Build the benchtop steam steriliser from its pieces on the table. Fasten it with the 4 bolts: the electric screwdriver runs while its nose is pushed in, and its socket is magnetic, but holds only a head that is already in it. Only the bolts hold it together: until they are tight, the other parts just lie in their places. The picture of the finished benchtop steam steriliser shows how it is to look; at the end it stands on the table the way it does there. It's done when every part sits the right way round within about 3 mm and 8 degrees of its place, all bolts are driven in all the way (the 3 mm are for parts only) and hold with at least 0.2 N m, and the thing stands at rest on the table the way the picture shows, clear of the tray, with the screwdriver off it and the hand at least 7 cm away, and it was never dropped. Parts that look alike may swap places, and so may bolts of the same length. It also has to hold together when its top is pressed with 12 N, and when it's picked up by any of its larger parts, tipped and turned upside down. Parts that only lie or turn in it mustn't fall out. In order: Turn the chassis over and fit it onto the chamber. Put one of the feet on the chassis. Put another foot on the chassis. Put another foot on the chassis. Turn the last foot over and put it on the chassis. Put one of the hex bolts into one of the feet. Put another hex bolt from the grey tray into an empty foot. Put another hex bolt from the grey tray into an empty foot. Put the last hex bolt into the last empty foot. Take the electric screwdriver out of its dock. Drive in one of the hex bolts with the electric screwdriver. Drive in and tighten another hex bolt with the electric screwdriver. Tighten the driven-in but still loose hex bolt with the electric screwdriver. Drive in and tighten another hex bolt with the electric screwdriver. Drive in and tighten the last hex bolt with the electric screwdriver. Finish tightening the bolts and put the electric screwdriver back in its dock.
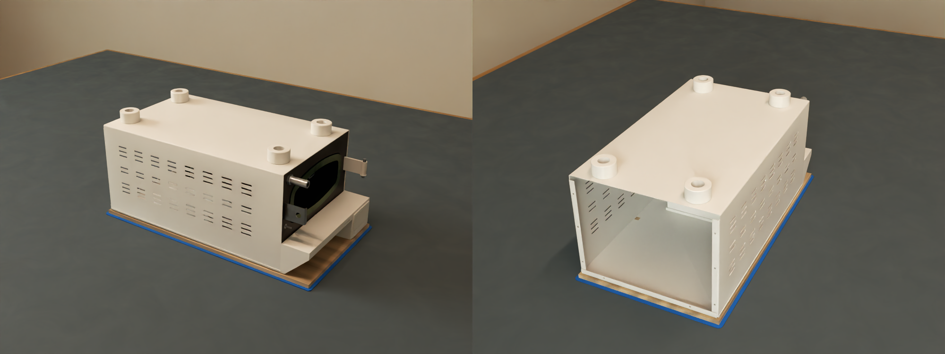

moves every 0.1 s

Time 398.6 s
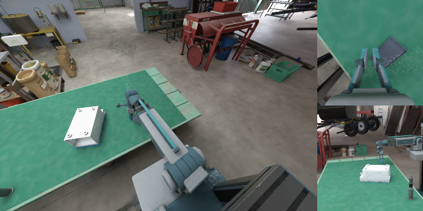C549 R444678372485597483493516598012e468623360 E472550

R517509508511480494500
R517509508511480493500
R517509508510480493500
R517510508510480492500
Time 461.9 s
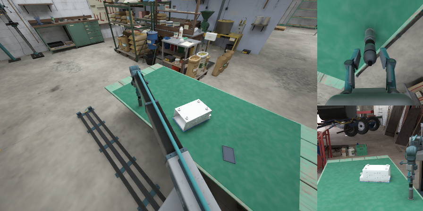C547 R454662443500600501494501400047e462607420 E544546

R500521500
R500516500
R500509500
hold
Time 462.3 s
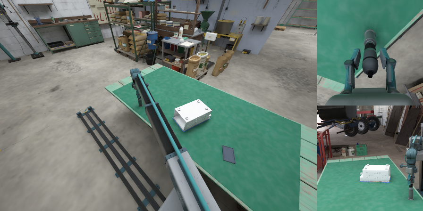C547 R454669443500600501494501400047e462613420 E544546

hold
R500500500500500501460
R500500500500500501460
R500500500500500500460
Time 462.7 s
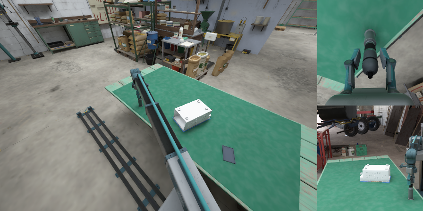C547 R454669443499600501493501400047e463613420 E544546

hold
R500500500500500500462
hold
hold
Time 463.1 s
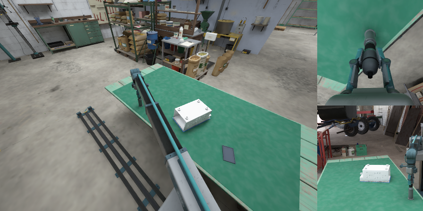C547 R454669443499600501494501400030e463613420 E544546

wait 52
R500495500
R499487500
R499473500
R499458501
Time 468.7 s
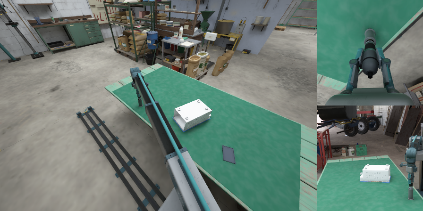C547 R454665443499600501494501400030e463609420 E544546

R499448501
R500444501
R512448499500496500500
R529455496500491500500
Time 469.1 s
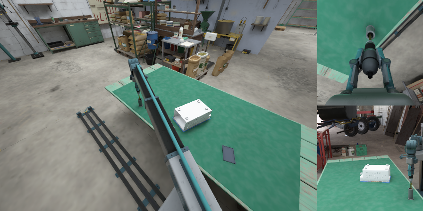C547 R454647443499600501495501400030e463593420 E544546

R546465493500485500500
R557474491500482500500
R563481490500480500500
R565487491500479500500
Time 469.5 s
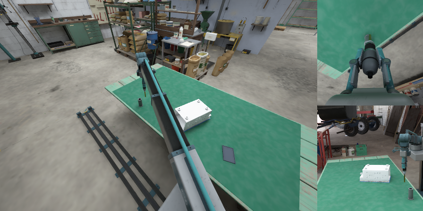C547 R469637441498600501512501401030e480584417 E544546

R565488491500478500500
R565489491500478499500
R566489491500479499500
R566489491500479499500
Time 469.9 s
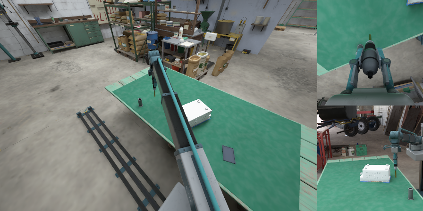C547 R495632438498600501540501409030e501581414 E544546

R567490491500479500500
R568492491500478500500
R569494491500478500500
R568495491500478500500
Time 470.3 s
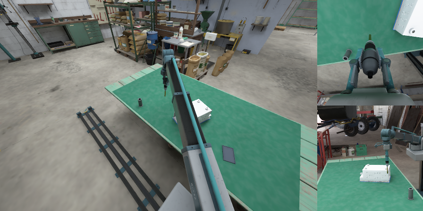C547 R519630435498600500563501422030e522578411 E544546

R567495491500479499500
R567495491500479499500
R567495492500479499500
R567495492500478500500
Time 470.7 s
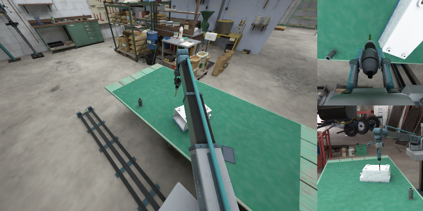C547 R540628432498600500579501439030e543577408 E544546

R567497492500478500500
R566498492500478500500
R566499492500479499500
R566500491500479499500
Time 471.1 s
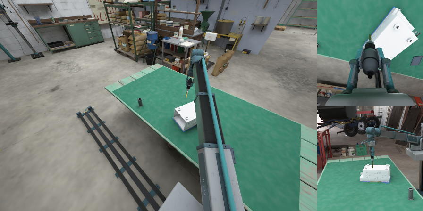C547 R567628430498600499594502465030e565577405 E544546

R565500491500479499500
R562501491500480500500
R550503492500484500500
R535505494500489500500
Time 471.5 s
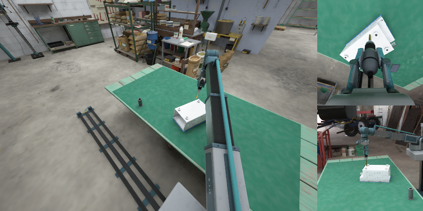C547 R586628427498600499599501486030e584577403 E544546

R519504496500494499500
R508502498
hold
R501500500
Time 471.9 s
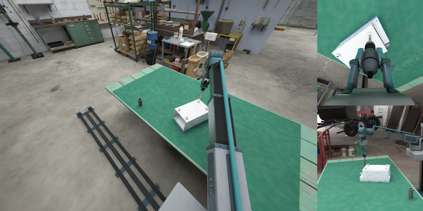C547 R593630426499600499600501494030e588578402 E544546

hold
hold
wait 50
R499499498
R499500497
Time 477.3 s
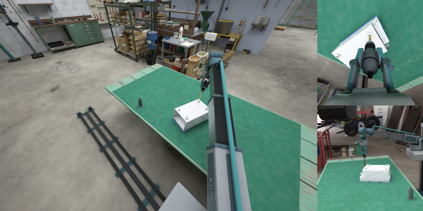C547 R593630426499600499600501493030e588579402 E544546

R499501496
R499502496
R499503497
R499504498
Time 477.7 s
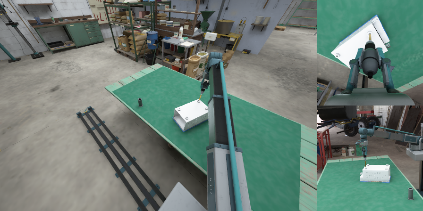C547 R593631424499600499600501493030e587579400 E544546

R499504499500499501500
R499503499
hold
R500500499
hold
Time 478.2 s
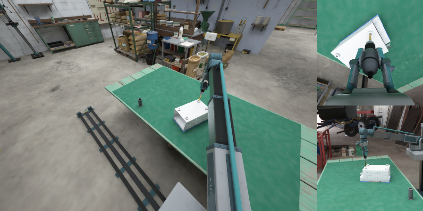C547 R592632424498600499600502494030e588581400 E544546

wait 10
R500500500
R501501500501500500500
hold
hold
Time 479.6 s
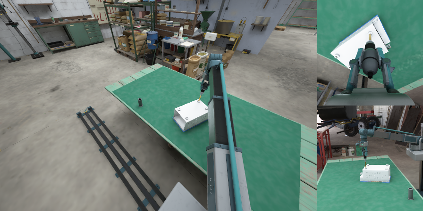C547 R593633424498600500600502494030e588581400 E544546

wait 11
R500500500
hold
R500501500
hold
R500501500
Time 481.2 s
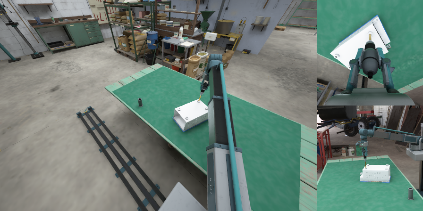C547 R593633424498600500600502494030e588581400 E544546

hold
hold
hold
hold
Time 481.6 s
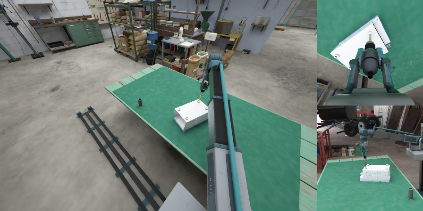C547 R593633424498600499600502494030e588582400 E544546

hold
hold
hold
hold
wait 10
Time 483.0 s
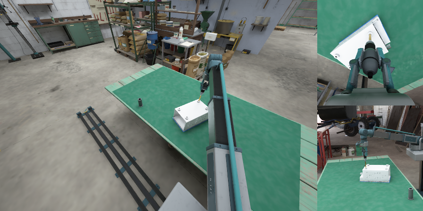C547 R593633424498600499600502494030e588582400 E544546

R500500500
R500498500
R500497500
hold
hold
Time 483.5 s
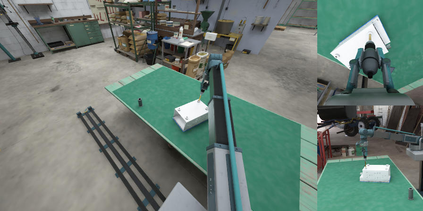C547 R593633424498600500600502494030e588581399 E544546

hold
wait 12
R500500500500498500500
R500501500500493500500
R500501500500488500500
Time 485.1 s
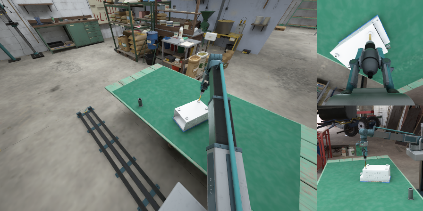C547 R593633424498600500600502496030e588581400 E544546

R500501500500487500500
hold
R500500500500496500500
hold
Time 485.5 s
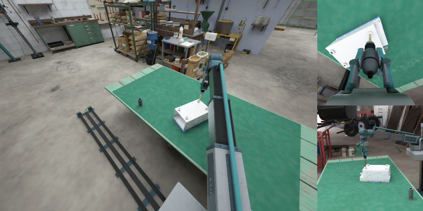C547 R593633424498600499600502509030e588582400 E544546

hold
hold
hold
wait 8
R500498500
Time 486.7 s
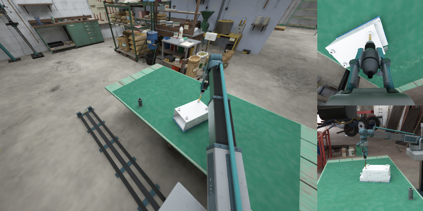C547 R593633424498600499600502509030e588581400 E544546

hold
hold
R500498500
hold
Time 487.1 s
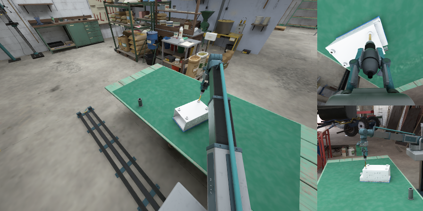C547 R593633424498600499600502509030e588581400 E544546

hold
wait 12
R500499499500498500500
R500499499500493500500
R499499499501488499500
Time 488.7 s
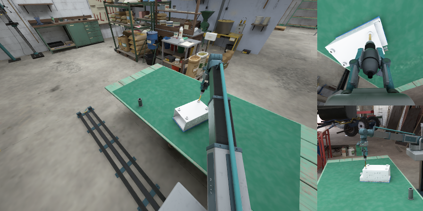C547 R593632424498600499599502512030e588581400 E544546

R499499499501487499500
hold
R500499499500496500500
hold
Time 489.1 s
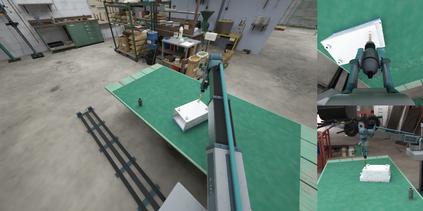C547 R592632424499600500597501523030e587581399 E544546

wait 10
R500499501
hold
R501499501499500501500
R501499501
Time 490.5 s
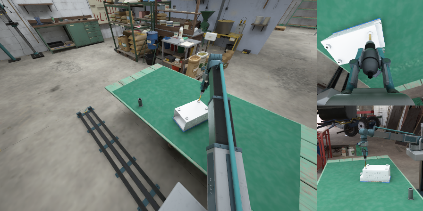C547 R593632424499600500597501524030e588581399 E544546

hold
hold
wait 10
R500500500
R500502500
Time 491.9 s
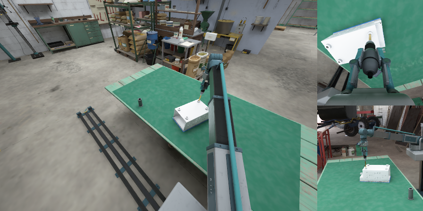C547 R593633424498600499597502524030e588581400 E544546

hold
R500501500
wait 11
R500499500
R500498500
R500497500
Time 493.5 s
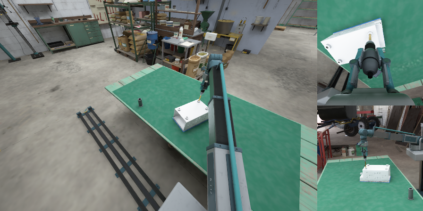C547 R593633424498600499597502524030e588581400 E544546

hold
hold
hold
hold
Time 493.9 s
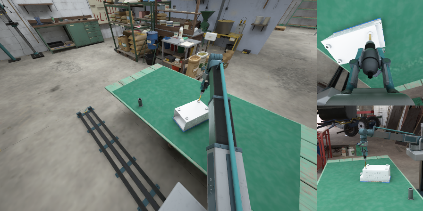C547 R593632424498600499597502524030e588581400 E544546

hold
hold
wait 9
R500499500500499500500
R500499499500494500500
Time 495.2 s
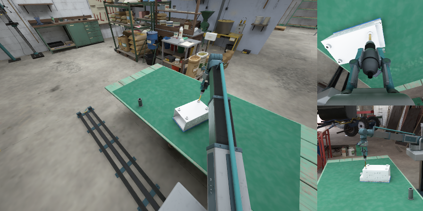C547 R593632424498600499597502524030e588581400 E544546

R500499499501489500500
R500499498501487500500
R500499499501490500500
hold
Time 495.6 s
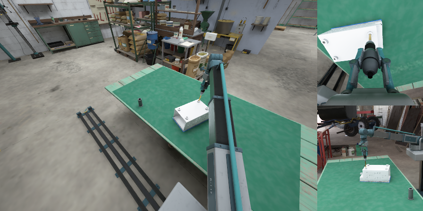C547 R593632424498600499594502535030e588581399 E544546

hold
hold
hold
hold
hold
hold
hold
hold
hold
hold
hold
hold
hold
R500499499
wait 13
R500500500
R500501500
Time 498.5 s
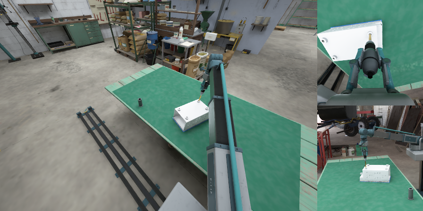C547 R593632424498600500593502538030e588581399 E544546

R500502500
hold
hold
hold
hold
hold
hold
hold
hold
hold
hold
hold
hold
hold
R500500500
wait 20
R500499500
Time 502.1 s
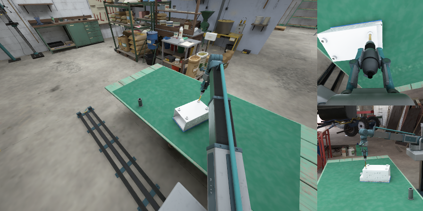C547 R593633424498600500593502538030e588582399 E544546

R500498500
hold
hold
R500498500
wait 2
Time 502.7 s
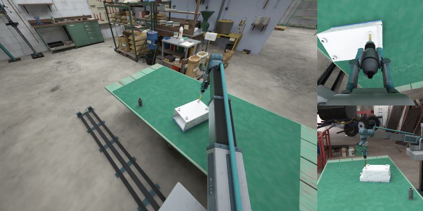C547 R593633424498600500593502538030e588581399 E544546

hold
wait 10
R500500500500498500500
R500500500500493500500
R500501500500488500500
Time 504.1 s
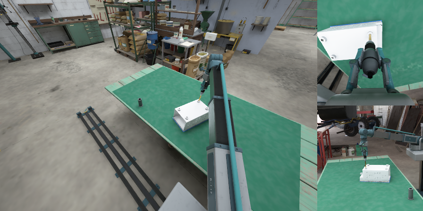C547 R593633424498600500591502542030e588581399 E544546

R500501500500487500500
R500501500
R500500500500496500500
hold
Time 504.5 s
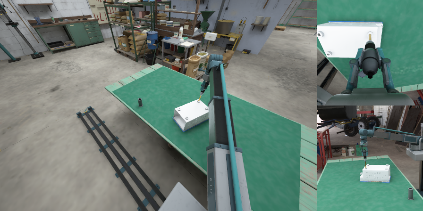C547 R593633424498600499586502551030e588582399 E544546

hold
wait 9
R500500500
hold
hold
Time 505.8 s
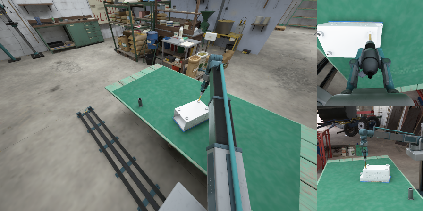C547 R593633424498600499586502551030e588582399 E544546

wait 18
R500500500
hold
hold
hold
hold
hold
hold
